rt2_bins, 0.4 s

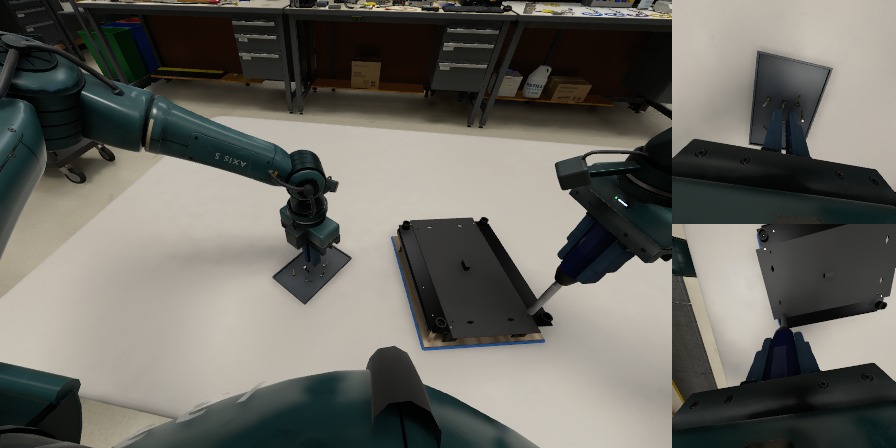R 383 -264 959, -1 0 -100, 97 25 -1, 29. L 454 124 795, 1 0 -100, -52 -85 0, 7. Base. Head 10 45. Camera 110 14 1253, 70 12 -71, 17 -98 0

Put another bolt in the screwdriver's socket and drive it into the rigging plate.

0 129 128 126 128 128 128 255 128 128 128 128 128 128 235 128 128 128 128 128
